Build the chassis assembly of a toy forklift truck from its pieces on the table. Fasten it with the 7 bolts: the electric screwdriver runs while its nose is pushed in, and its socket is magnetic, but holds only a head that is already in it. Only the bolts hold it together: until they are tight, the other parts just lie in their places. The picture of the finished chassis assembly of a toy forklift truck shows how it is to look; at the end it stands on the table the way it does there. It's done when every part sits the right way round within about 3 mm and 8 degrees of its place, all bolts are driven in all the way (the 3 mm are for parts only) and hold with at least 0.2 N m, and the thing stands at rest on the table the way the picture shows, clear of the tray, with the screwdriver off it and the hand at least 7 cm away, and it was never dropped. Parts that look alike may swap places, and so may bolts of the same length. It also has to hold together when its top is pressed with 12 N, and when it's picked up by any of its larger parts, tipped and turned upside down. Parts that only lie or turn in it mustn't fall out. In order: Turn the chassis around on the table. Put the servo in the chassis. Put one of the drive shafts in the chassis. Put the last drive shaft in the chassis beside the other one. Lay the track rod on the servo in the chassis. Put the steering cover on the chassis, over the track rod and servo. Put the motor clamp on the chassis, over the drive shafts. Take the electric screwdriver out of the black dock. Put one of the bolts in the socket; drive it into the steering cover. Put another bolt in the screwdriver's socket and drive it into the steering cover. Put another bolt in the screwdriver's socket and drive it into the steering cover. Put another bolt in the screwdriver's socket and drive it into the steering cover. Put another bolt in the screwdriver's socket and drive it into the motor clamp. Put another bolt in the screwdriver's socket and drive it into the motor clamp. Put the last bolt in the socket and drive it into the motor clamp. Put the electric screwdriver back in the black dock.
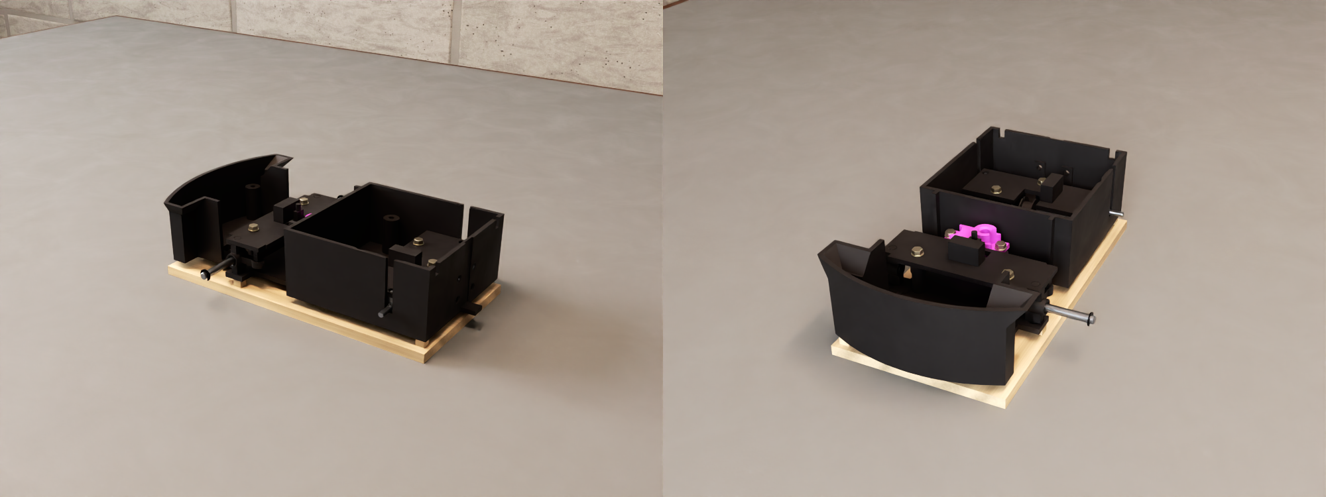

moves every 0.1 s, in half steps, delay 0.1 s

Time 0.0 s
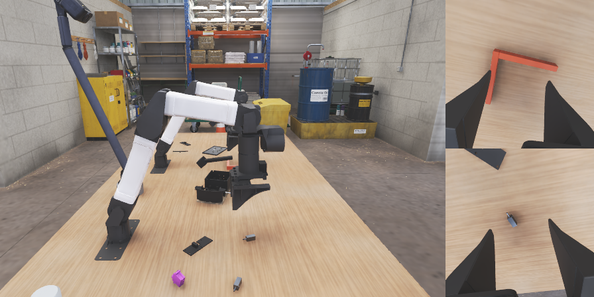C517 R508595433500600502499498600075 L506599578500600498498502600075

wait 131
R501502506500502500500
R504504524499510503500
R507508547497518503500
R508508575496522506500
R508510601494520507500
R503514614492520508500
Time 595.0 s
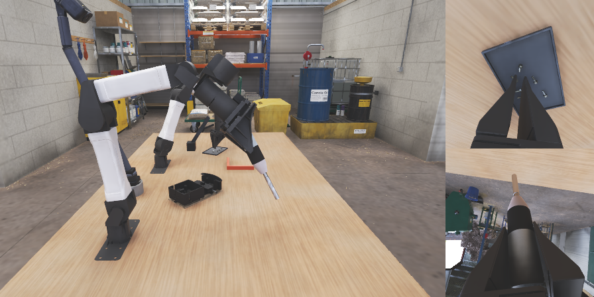C517 R520553426576565493484530594036 L485614638511599508447499585010

R508426622487460460500
R502428627488460457500
R496428628491460458500
R490430626493460457500
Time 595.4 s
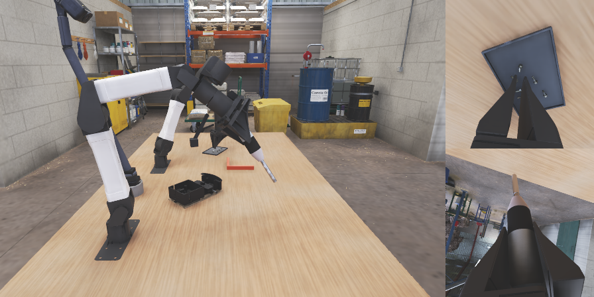C517 R519553444578562506466534587036 L485614638511599508447499585010

R485428624495460457500
R482428623498460455500
R473428620501460456500
R465428617504460457500
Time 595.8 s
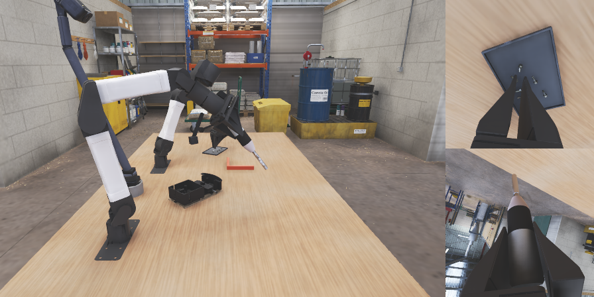C517 R513554464577560522448540575036 L485614638511599508447499585010

R457428614505460456500
R448428613508460457500
R442430609512462456500
R437430607514462457500
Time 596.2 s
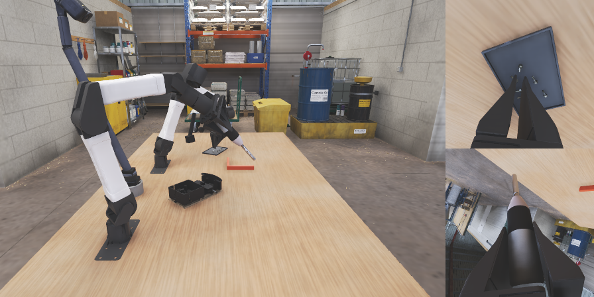C517 R503556484572557540432546558036 L485614638511599508448499585010

R433428602517462458500
R428426598518462460500
R424430591520462461500
R420436584522464465500
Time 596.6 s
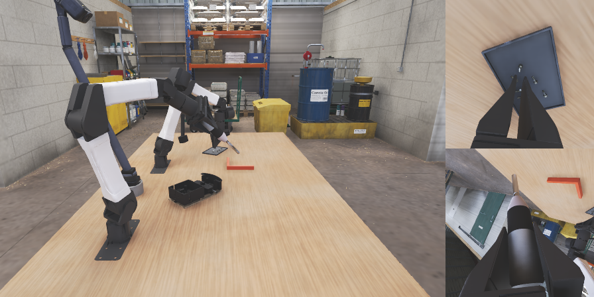C517 R491557498565554553424550542036 L485614638511599508448499585010

R431442568522470469500
R450442552521480474500
R477434534524490475500
R500428520
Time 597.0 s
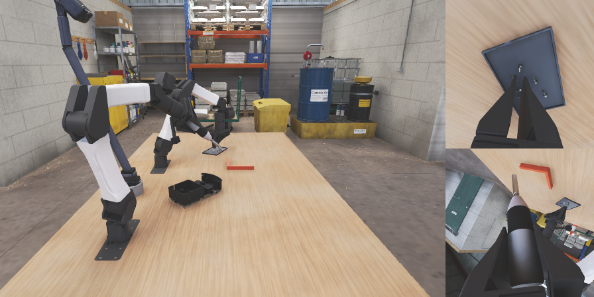C517 R476560509555552566419554524036 L485614638511599508448499585010

hold
hold
hold
hold
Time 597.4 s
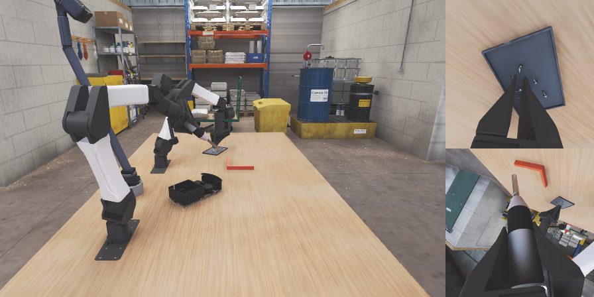C517 R475561510554551566420555523036 L485614638511599508448499585010

hold
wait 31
L506502508507492495500
L508532509499484494500
L508550508495480493500
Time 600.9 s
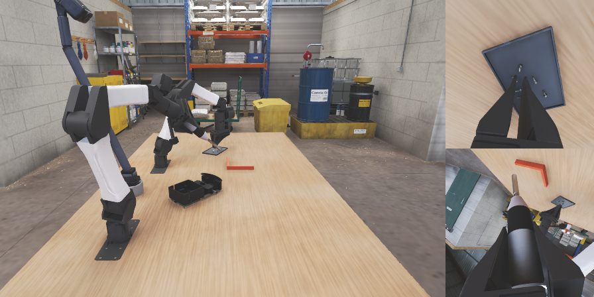C517 R475560510555551566420555523036 L485614638511599508447499585010

L503556503491482495500
L500552500
hold
hold
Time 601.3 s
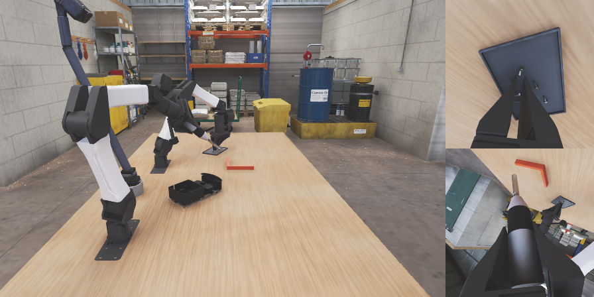C517 R475560510555551566420555523036 L485619639512599508441501581010

L505522496495494498500
hold
L503520497
hold
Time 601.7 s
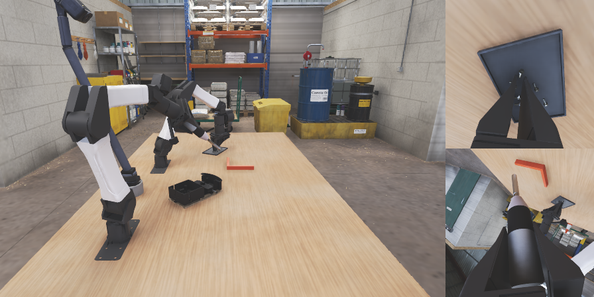C517 R475560510555551566420555523036 L485619639512599508441501581010

hold
hold
hold
hold
hold
hold
hold
hold
hold
hold
hold
hold
hold
hold
hold
hold
hold
hold
hold
hold
hold
hold
hold
hold
L504514498497498499500
L508502503503500497500
L510496509505502496500
L511496511507504495500
hold
L510496513
hold
L502498506503500497500
L501498502502500499500
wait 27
L501504502500500500500
L497512499497500503500
L497518499
L497520497495500504500
L496522495
L498524494494500507500
hold
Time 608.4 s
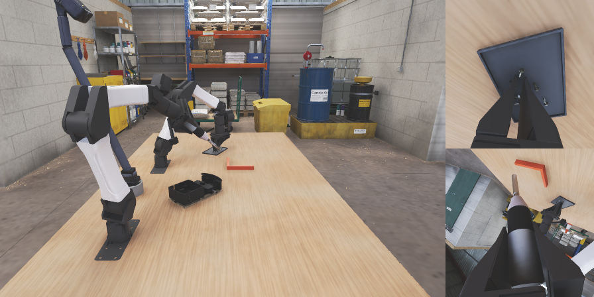C517 R475561510555551566420555523036 L486619639512599508441501581010

hold
L497516497
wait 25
L498514496497500503497
L499504498498500501500
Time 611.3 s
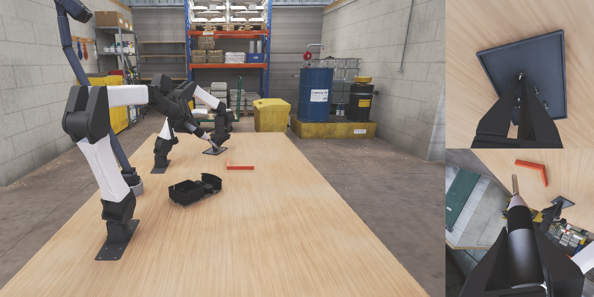C517 R475561510555551566420555523036 L486620639511599508441501581010

L500494500501500497497
L500494500
L502494499
hold
